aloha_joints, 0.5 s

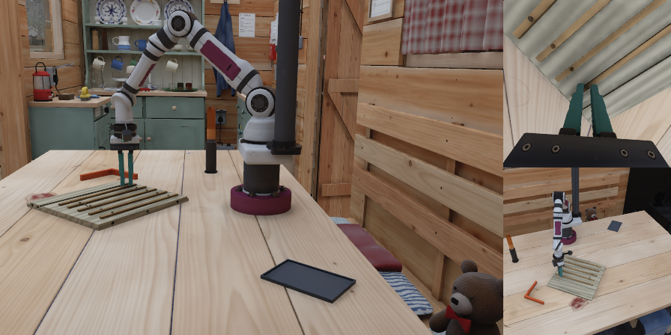R joints 22 43 101 -10 41 51, 386 -155 796, 0 0 -100, 99 11 0, 12. Camera 188 1221 1149, -13 -97 -22, -99 12 2
[0.384, 0.753, 1.765, -0.180, 0.720, 0.883, 0.15]

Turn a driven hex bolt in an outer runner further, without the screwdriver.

[0.384, 0.751, 1.766, -0.180, 0.721, 1.142, 0.12]
